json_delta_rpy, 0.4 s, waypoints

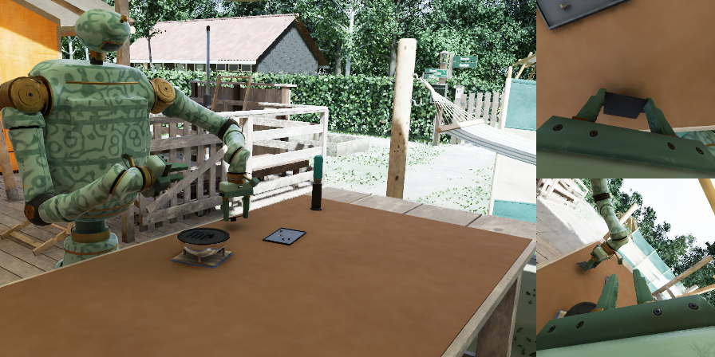R 421 22 250, 1 100 0, 50 0 86, 26. L 374 319 48, 0 0 -100, -31 -95 0, 66. Base. Camera 1446 -935 522, -59 78 -20, 80 60 3

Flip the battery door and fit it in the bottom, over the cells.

{"right": {"position": {"x": 0.1, "y": -0.1, "z": 0.0}}, "left": {"position": {"x": 24.9, "y": -60.6, "z": 92.8}, "rotation": {"roll": -19.3, "pitch": -0.9, "yaw": -13.8}, "grip": 0.51}, "base": {"forward": 0.0, "left": -0.1, "turn_left": 0.0}}
